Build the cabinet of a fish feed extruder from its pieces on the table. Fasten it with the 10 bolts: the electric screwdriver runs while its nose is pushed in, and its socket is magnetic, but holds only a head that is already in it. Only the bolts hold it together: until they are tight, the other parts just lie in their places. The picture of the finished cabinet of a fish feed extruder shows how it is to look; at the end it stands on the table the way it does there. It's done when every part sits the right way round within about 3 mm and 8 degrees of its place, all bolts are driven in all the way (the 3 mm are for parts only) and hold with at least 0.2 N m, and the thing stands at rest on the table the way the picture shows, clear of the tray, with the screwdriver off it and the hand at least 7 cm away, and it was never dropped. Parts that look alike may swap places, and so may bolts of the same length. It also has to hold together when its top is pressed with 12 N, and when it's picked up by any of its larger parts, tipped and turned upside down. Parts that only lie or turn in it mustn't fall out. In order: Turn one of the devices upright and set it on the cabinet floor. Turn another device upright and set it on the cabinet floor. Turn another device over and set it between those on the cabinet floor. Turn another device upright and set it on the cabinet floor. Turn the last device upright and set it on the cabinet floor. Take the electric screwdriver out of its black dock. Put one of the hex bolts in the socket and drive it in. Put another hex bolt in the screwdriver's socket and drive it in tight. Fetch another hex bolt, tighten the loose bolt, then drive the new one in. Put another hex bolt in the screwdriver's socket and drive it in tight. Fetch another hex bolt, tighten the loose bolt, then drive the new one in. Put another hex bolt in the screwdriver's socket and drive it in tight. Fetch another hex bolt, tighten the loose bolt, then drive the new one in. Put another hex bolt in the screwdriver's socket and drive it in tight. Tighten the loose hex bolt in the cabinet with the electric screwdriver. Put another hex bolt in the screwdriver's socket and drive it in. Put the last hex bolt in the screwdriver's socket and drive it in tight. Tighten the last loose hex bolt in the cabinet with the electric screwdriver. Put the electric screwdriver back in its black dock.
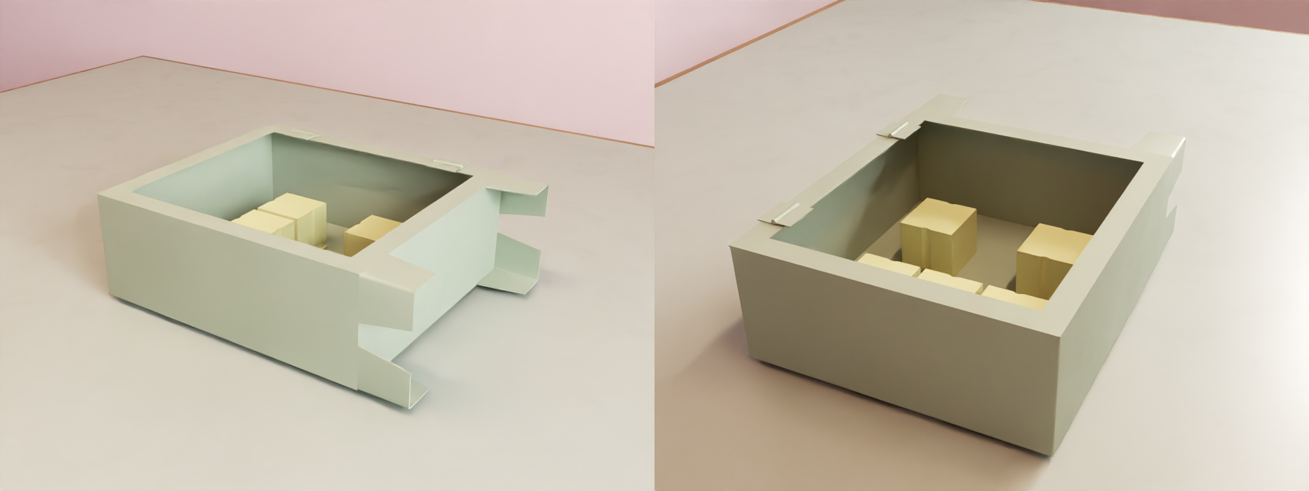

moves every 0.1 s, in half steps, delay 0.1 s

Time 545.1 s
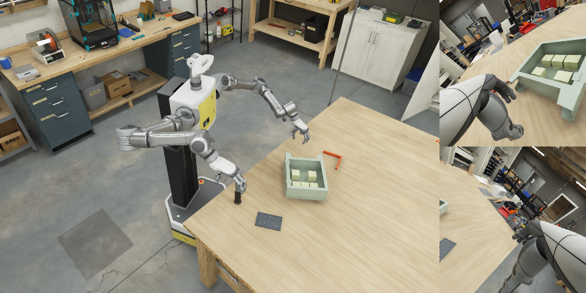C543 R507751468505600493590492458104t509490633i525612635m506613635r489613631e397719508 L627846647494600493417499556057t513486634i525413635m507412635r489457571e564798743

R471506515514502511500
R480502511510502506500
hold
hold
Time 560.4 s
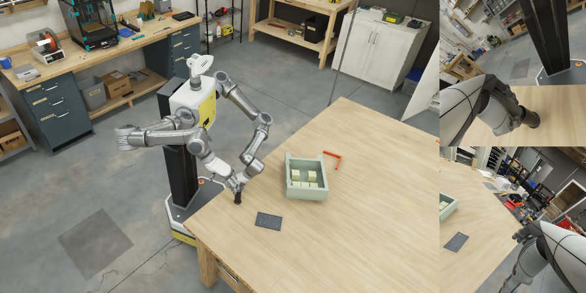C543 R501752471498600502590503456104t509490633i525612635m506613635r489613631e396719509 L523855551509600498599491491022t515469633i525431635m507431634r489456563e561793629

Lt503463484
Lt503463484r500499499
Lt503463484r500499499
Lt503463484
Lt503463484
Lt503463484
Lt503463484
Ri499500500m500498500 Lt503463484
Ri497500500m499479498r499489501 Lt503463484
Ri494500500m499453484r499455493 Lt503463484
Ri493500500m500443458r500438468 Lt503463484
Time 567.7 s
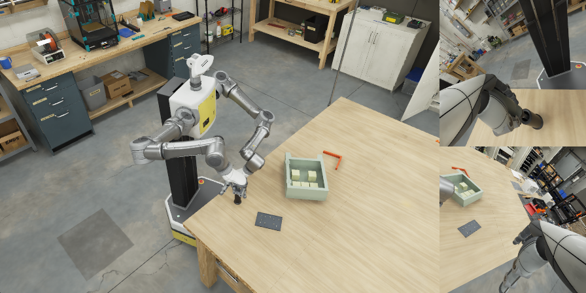C543 R514763463479598492598520492055t510501636i516597638m506547579r489543571e417726495 L523844551509600498599491491022t515469633i525431635m507431634r489454561e564787629

R567570485495442524500t500529497i502476497m500500497r500500497 L498422504t501464484
R566578491497442522500t498511498i501495499m500500497r500500497 L498438502t500464484
R564584497499444520500t498512496i501494496m500500497r500501497 L498456502t500464484
R560588504501446518500t497502496i500503496m500500497r500501497 L498472502t500464484
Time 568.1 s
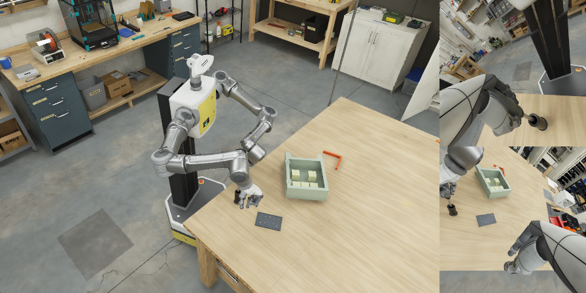C543 R528778458469593479588536531004t516534635i519562637m506547575r489543566e440736488 L523829551509600498599491491022t515469633i525431635m507431634r489454561e566780629

R556590510503448516500t498509495i501494493m500500497r500501497 Lt500464484
R551590518503450514500t498504496i500499496m500500497r500501497e594546506 L500494504t500464485
R547590528506454510500t498510495i501493496m501500497r500501497 Lt500464485e498494494
R541588534508456508500t496475501i498518495m500500506r500499506 Lt500464484
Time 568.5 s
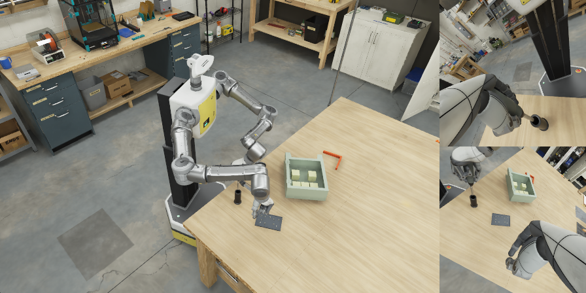C543 R541797459468590470565544562000t517541630i519559631m507547571r489545562e460746487 L523826550509600498599491491022t515469633i525431635m507431634r489454561e566778628

R534590537512460506500t497479495i497522495 Lt500463484
R530594541512462504500t499488493i498515495m500500507 Lt500463484
R528592545514464503500t500497493i499506497m500500505r500500505 L498496502t500464484
R526588551514466501500t498488503i500499499 Lt500464484
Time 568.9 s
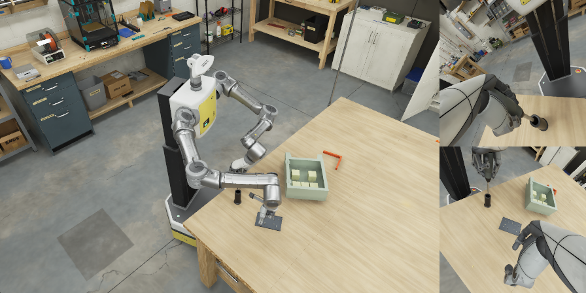C543 R549816467472591468541541581021t515525625i517577625m507547577r489544568e472756490 L523826551509600498599491491022t515469633i525431635m507431634r489454561e567777628

R522586555516468499500t498491501 Lt500464485
R518584559516470497500t500499498i500495500 Lt500464485
R513584565516470497500t502508496 Lt500464485
R511584567516472495500t502510498i501495500 Lt500464484
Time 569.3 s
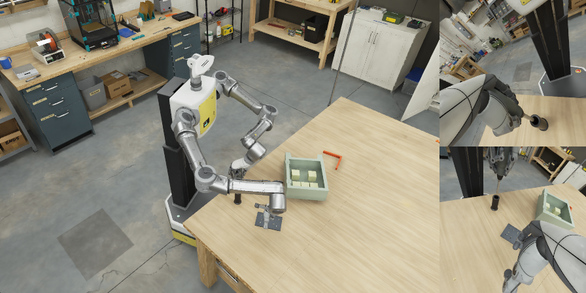C543 R554835478480594473521531593028t514517624i517575624m507547580r489544572e480768493 L523826551509600498599491491022t515469633i525431635m507431634r489454561e567777628

R511582569518474493500t502510499e527552521 Lt500464484
R509580570518476491500t502508500i501495500 Lt500464485
R505574572518476491500 Lt500464485
R501572574518478491500t501505500i500495500 Lt500464485
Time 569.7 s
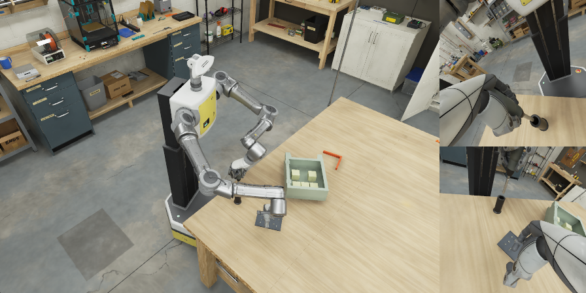C543 R557853492488598482503519598013t516529622i518570624m507547580r489544572e484778496 L523826551509600498599491491022t515469633i526431635m507431634r489454561e567778628

R497570574518480489500t501505500 Lt500464485
R497566566514484491500t501505500i500496500 Lt500464485
R496560550512488493500t500502500i500497499 Lt500464485
R497548534508492494500t501507498i502491497m500500498r500500498 Lt500464485
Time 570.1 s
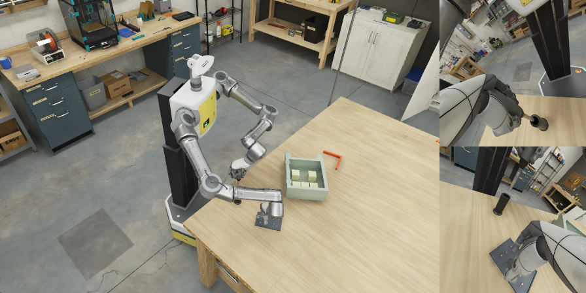C543 R558868507497600493489507599004t517535622i518565624m507547580r489544572e485789500 L523826551509600498599491491022t515469633i525431635m507431634r489454561e567778628

R497532518504496496500t501512496i502488494m500500496r500500497e513518517 Lt500464485
R498516510t500501501i500502501m500501501r501500500 Lt500464485
Rt499496502m500500502r500500502 Lt500464485
Lt500464485
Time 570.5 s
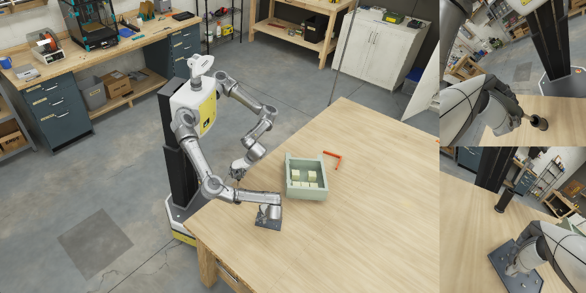C543 R558876511499600497486503599000t519543621i520558621m507547578r489544570e486793503 L523826551509600498599491491022t515469633i526431635m507431634r489454561e566777628

Rm500500501 Lt499464485
Lt499464485
Lt499464485
Lt499464485
Lt499464485
Lt499464485
Lt499464485
Lt499464485
Lt499464485
Lt499464485
Lt499464485
Lt499464485
Lt499464485
Lt499464485
Lt499464485
Lt499464485
Lt499464485
Lt499464485
Lt499464485
Lt499464485
Lt499464485
Lt499464485
Lt499464485
Lt499464485
Lt499464485
Lt499464485
Lt498464485
Lt498464485
Lt498464485
Lt498464485
Lt498464485
Lt498464485
Lt498464485
Lt498464485
Lt498464485
Lt498464485
Lt498464485
Lt498464485
Lt498464485
Lt498464485
Lt498464485
Lt498464485
Lt498464485
Lt498464485
Lt498464485
Lt498464485
Lt498464485
R494504502 Lt498464485
R488514498 Lt498464485
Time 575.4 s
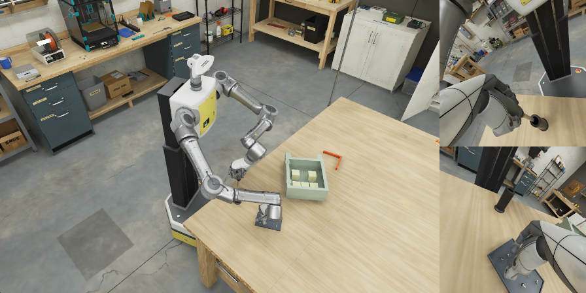C543 R558876511499600497486503599001t518538622i519564624m507547580r489544572e486794503 L523826551509600498599491491022t515469633i525431635m507431634r489454561e566777628

R484522495 Lt498464485
R482524497 Lt498464485
R486520501 Lt498464485
R492514504 Lt497464485
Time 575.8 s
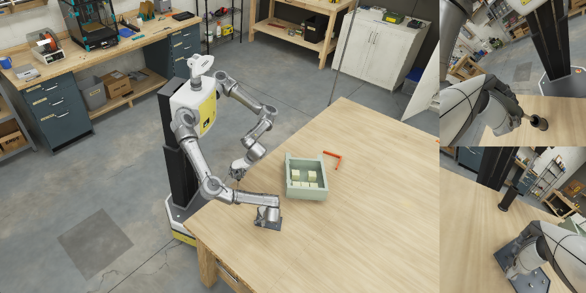C543 R555881510499600497486503599001t518538622i519564624m507547580r489544572e485796503 L523826551509600498599491491022t515469633i525431635m507431634r489454561e566777628

R498508504 Lt497464485
R498508502 Lt497464485
R498504502 Lt497464485
R498504502i499500500 Lt497464485
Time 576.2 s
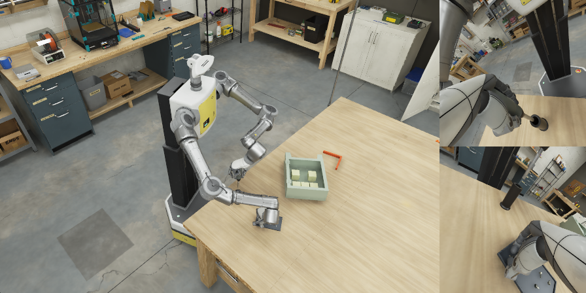C543 R555883510499600497486503599001t518538622i519564623m507547580r489544572e485797504 L523826551509600498599491491022t515469633i525431635m507431634r489454561e566777628

Lt497464485
Lt497464485
Ri499501501 Lt497464485
Lt497464485
Rt500499500 Lt497464485
Rt500502500i500499501 Lt497464485
Rt500501500r500500499 Lt497464485
Rt500504499i500497499m500500498r500500497 Lt497464485
Rt500505499i500496499m500500496 Lt497464485
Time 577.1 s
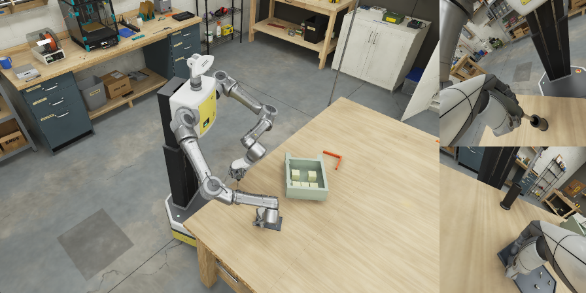C543 R555883510499600497486503599000t518539622i519562623m507547580r489544571e485797504 L523826551509600498599491491022t515469633i525431635m507431634r489454561e566778628

Rt500504499r500500497 Lt497464485
Rt500503500i500498500m500500497r500500497 Lt497464485
Rt500502500i500498500m500500497r500500497 Lt497464485
Rm500500497r500500497 Lt497464485
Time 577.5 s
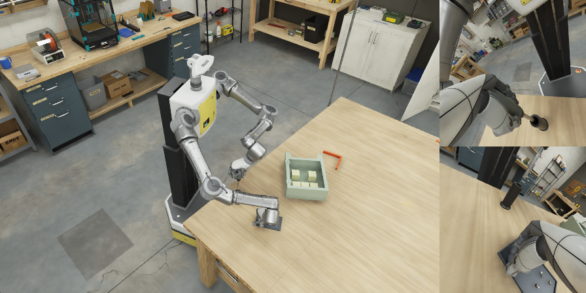C543 R555884510499600497486503599000t519544621i520558621m507547575r489544567e485797504 L523826551509600498599491491022t515469633i525431635m507431634r489454561e566777628

Rt500502499i500498500m500500497r500501497 Lt497464485
Rm500500497r500501497 Lt497464485
Rt500502500i500498500m500500497r500501497 Lt497464485
Rm500501497r500501498 Lt497464485
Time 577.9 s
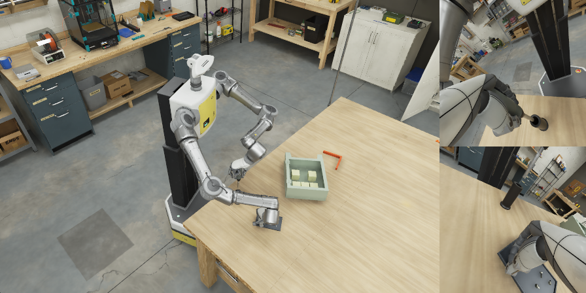C543 R555884510499600497486503599000t519544621i520557622m507547571r489545563e485797504 L523826551509600498599491491022t515469633i525431635m507431634r489454561e566777628

Lt497464485
Lt497464485
Lt497464485
Rt500503499m500500501r500500501 Lt497464485
Lt496464485
Lt496464485
Lt496464485
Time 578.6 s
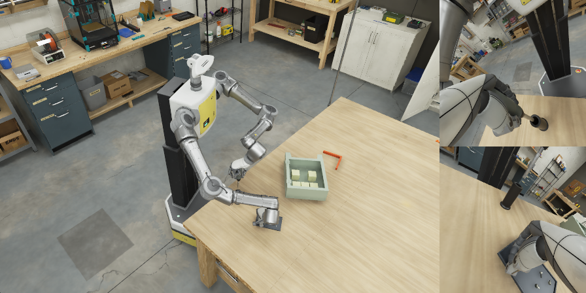C543 R555884510499600497486503599000t519545621i520557622m507548570r489546562e485797504 L523826551509600498599491491022t515469633i525431635m507431634r489454561e566777628

Lt496464485
Lt496464485
Lt496464485
Lt496464485
Lt496464485
R498498502 Lt496464485
R498496500 Lt496464485
R498494500t500502499 Lt496464485
R498490502t500503499i501497499 Lt496464485
R498488504t500503499m500500499r500500499 Lt496464485
Rt500503499 Lt496464485
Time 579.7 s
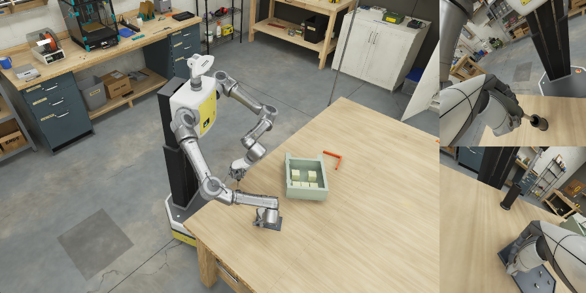C543 R555883510499600497486503599000t519545621i520557622m507548570r489546562e484797504 L523826550509600498599491491022t515469633i525431635m507431634r489454561e566778628

Ri500497499 Lt496464485
Rt500504499 Lt496464485
Rt500504499 Lt496464485
Ri500496499 Lt496464485
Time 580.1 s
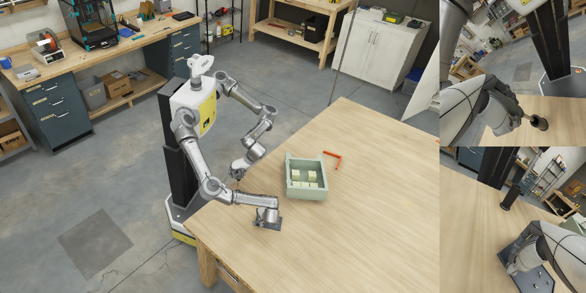C543 R554882510499600497486503599000t519545622i520557623m507548569r489546561e484797503 L523826551509600498599491491022t515469633i525431635m507431634r489454561e566777628

Lt496464485
Rt500504498i501496498 Lt496464485
Lt496464485
Lt496464485
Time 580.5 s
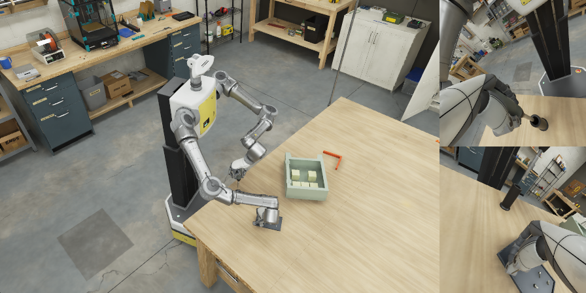C543 R554882510499600497486503599000t519545622i520557623m507548569r489546561e484797503 L523826551509600498599491491022t515469633i525431635m507431634r489454561e566777628

Lt496464485
Lt496464485
Lt496464485
Lt495464485
Lt495464485
Lt495464485
Lt495464485
Lt495464485
Lt495464485
Lt495464485
Lt495464485
Lt495464485
Lt495464485
Lt495464485
Lt495464485
Lt495464485
Lt495464485
Lt495464485
Lt495464485
Lt495464485
Lt495464485
Lt495464485
Lt495464485
Lt495464485
Lt495464485
Lt495464485
Lt495464485
Lt495464485
Lt495464485
Lt494464485
Lt494464485
L500492504t494464485
L504486504500498500500t494464485
L512478502500490500500t494464485
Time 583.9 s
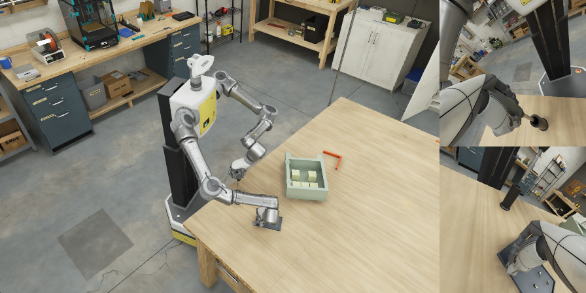C543 R554882510499600497486503599000t519545622i520557623m507548569r489546561e484797503 L523825551509600498599491491022t515469633i525431635m507431634r489454561e567777628

L524470499500482500500t494464485
L536466495500474500500t494464485
L546462494500468500500t494464485
L552462492500462500500t494464485
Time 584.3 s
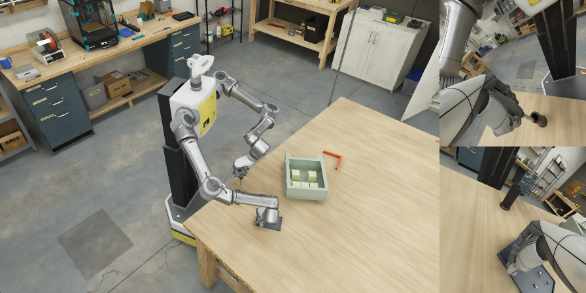C543 R554882510499600497486503599000t519545622i520557623m507548569r489546561e484797503 L528820550509600499600491502022t515469633i526431635m507431634r489454561e569775630

L556462490498460500500t494464485
L558464490498458500500t494464485
L560464490498458500500t494464485
R498494504 L560464490500458500500t494464485
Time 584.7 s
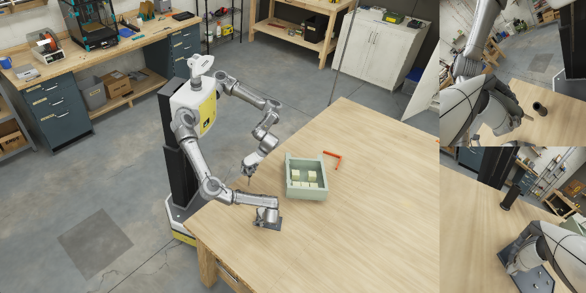C543 R555882510499600497486503599000t519545622i520557623m507548569r489546561e484797503 L539813547509600502595491530022t515469633i526431635m507431634r489454561e574772635

R498492504 L560464490498458500500t494464485e515474519
R498484502 L559464488498458498500t494464485
R498472502 L561464488498458498500t494465485
R496460500494502502500 L560466490498458500500t494464485
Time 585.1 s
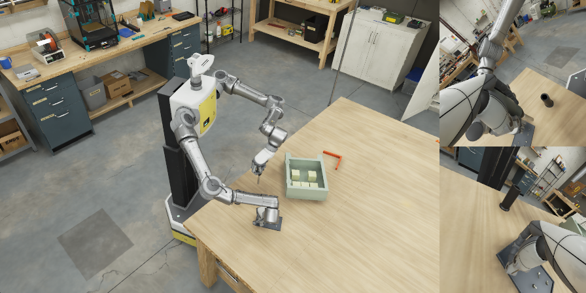C543 R554881510499600497486503599000t519545622i520557623m507548569r489546561e484795503 L551807544508600504581491557022t515469633i526431635m507431634r489454561e577766640

R498450496486504503500 L562464491498458500500t494464485
R500450492474506505500 L560464492498458500500t494464485
R503450486464508505500 L560464492500458498500t494465485
R507458484456512502500 L560464492500458498500t494465485
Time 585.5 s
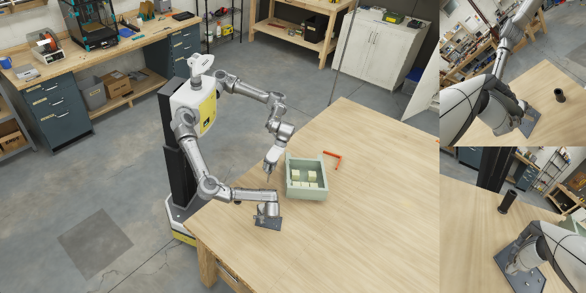C543 R554873508497599487488512598000t519545622i520557623m507548569r489546561e481790499 L563800541506600506561492579022t515469633i526431635m507431634r489454561e579763643

R515464483450516498500e506464488 L560462490498458498500t494465485
R524470489446520492500 L560462490498458498500t494464485e502472500
R536470497447520484500e514484499 L558462492498458498500t494464485
R542470506451520476500 L556466494498460498500t494464485
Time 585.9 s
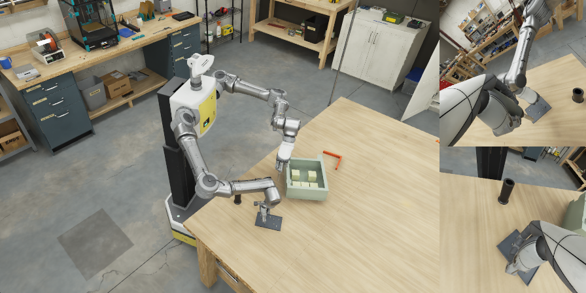C543 R558865503495589455499545589000t519545622i520557623m507548569r489546561e480783496 L576794538504600507534492594022t515470633i526431635m507431634r489454561e580757644

R547466514455520468500 L554470494498462498500t494465485
R551472526460518460500 L544492496500468498500t493465485
R557470536464516454500 L532506495500476498500t493465485
R556472548472514451500 L518530499500486498500t493464485
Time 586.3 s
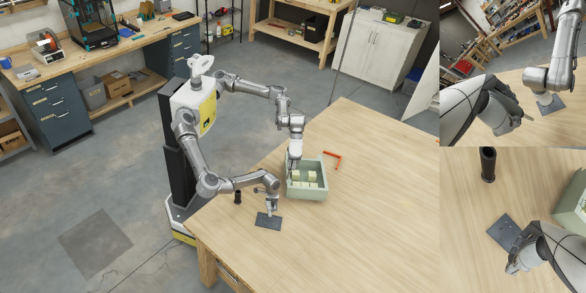C543 R568858504503570429523569569000t519545622i520557623m507548569r489546561e482782497 L587789536502600508507492599022t515470633i526431635m507431634r489454561e580752643

R556474560478512445500 L508546500498494498500t493464485
R551474570482510441500 L502552500498498500500t493465485
R545474578488508441500 L498550502t493465485
R539476584492506440500 L498538504t493465485
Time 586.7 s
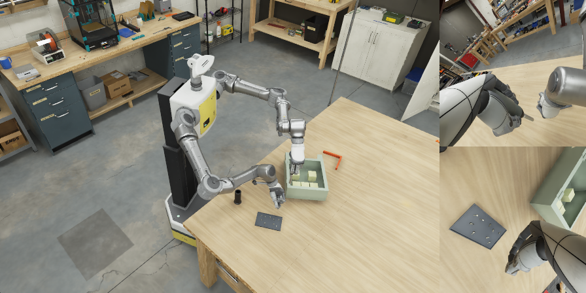C543 R580852514518554418555564554000t519545622i520557623m507548569r489546561e483792500 L590798535502600508501492600022t515470633i526431635m507431634r489454561e580757643

R534478589497504438500 L498526504t493465485
R526478595501500438500 L498510504t493464485
R518476597504498440500 L498502504t493464485
R510476592506496442500t501504499e486574547 Lt493465485
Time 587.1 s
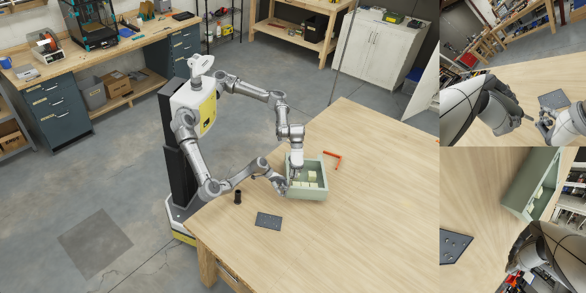C543 R588846532535542416579536550000t519545622i520556623m507548569r489546561e482807508 L590804534502600508501492600022t515470633i526431635m507431634r489454561e580762643

R507480582506496448500t501504499 L498496504t493465485
R510486558506494458500t501504499 Lt493465485
R517488529503494468500t501503499 Lt493465485
R522490499501496478500t501503499 Lt493465485
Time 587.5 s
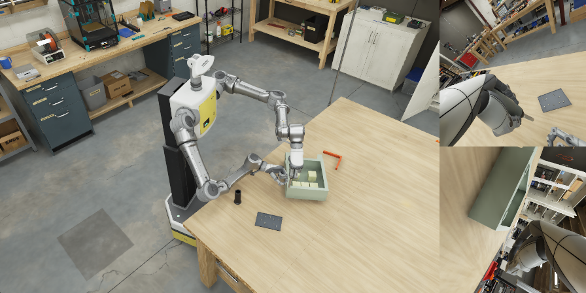C543 R591840548550531419584503554000t519545622i520557623m507548569r489546561e479820517 L590804535502600508501492600022t515470633i526431635m507431634r489454561e580762643

R525490479t501503499 Lt493465485
R521492473500500496500t501503499 Lt493465485
R515494479t501503499 Lt493465485
R506496488t501503499 Lt493465485
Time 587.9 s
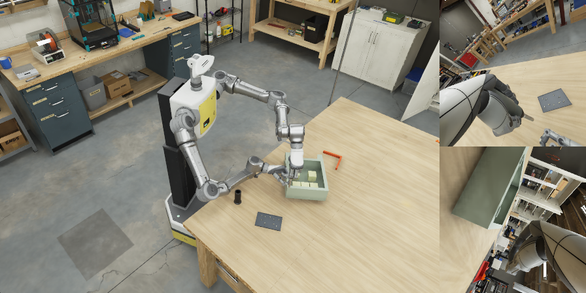C543 R596838545554527420583494555000t519545622i520557623m507548569r489546561e479821517 L590804534502600508501492600022t515470633i526431635m507431634r489454561e580762643

R502496496t501503499 Lt493465485
Rt501503499 Lt493465485
Rt501503499 Lt493465485
Rt501503499 Lt493465485
Rt501503499 Lt493465485
Rt501503499 Lt493465485
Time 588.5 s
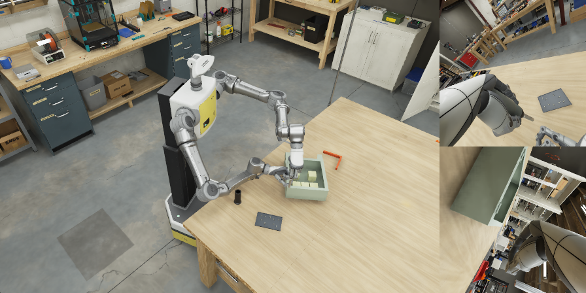C543 R597838544554527420583494555000t519545622i520557623m507548569r489546561e479820517 L590804535502600508501492600022t515470633i526431635m507431634r489454561e580762643

Rt501503499 Lt493465485
Rt501503499 Lt493465485
Rt501503499 Lt492465485
Rt502503499 Lt492465485
Rt502503499 Lt492465485
Rt502503499 Lt492465485
Rt502503499 Lt492465485
Rt502503499 Lt492465485
Rt502503499 Lt492465485
Rt502503499 Lt492465485
Rt502503499 Lt492465485
Rt502503499 Lt492465485
Rt502503499 Lt492465485
Rt502503499 Lt492465485
Rt502503499 Lt492465485
Rt502503499 Lt492465485
Rt502503499 Lt492465485
Rt502503499 Lt492465485
Rt502503499 Lt492465485
Rt502503499 Lt492465485
Rt502503499 Lt492465485
Rt502503499 Lt492465485
Rt502503499 Lt492465485
Rt502503499 Lt492465485
Rt502503499 Lt492465485
Rt502503499 Lt492465485
Rt502503499 Lt492465485
Rt502503499 Lt492465485
Rt502503499 Lt492465485
Rt502503499 Lt492465485
Rt502503499 Lt492465485
Rt502503499 Lt492465485
Rt502503499 Lt492465485
Rt502503499 Lt492465485
Rt502503499 Lt492465485
Rt502503499 Lt492465485
Rt502503499 Lt492465485
Rt502503499 Lt492465485
Rt502503499 Lt492465485
Rt502503499 Lt492465485
Rt502503499 Lt492465485
Rt502503499 Lt492465485
Rt502503499 Lt492465485
Rt502503499 Lt492465485
Rt502503499 Lt492465485
Rt502503499 Lt492465485
Rt502503499 Lt493465485
Rt502503499 Lt493465485
Rt502503499 Lt493465485
Rt502503499 Lt493465485
Rt502503499 Lt493465485
Rt502503499 Lt493465485
Rt502503499 Lt493465485
Rt502503499 Lt493465485
Rt502503499 Lt493465485
Rt502503499 Lt493465485
Rt502503499 Lt493465485
Rt502503499 Lt493465485
Rt502503499 Lt493465485
Rt502503499 Lt493465485
Rt502503499 Lt493465485
Rt502503499 Lt493465485
Rt502503499 Lt493465485
Rt502503499 Lt493465485
Rt502503499 Lt493465485
Rt502503499 Lt493465485
Rt502503499 Lt493465485
Rt502503499 Lt493465485
Rt502503499 Lt493465485
Rt502503499 Lt493465485
Rt502503499 Lt493465485
Rt502503499 Lt493465485
Rt502503499 Lt493465485
Rt502503499 Lt493465485
Rt502503499 Lt493465485
R498498500t502503499 L498496504500498500500t493465485
R494496494t502503499e498490492 L498496504500490500500t493465485
R489494484t502503499 L498496504500480500500t493465485
R485490473t502503499 L498496502500470498500t493465485
R481492469t502503499 L498498502500464498500t493465485
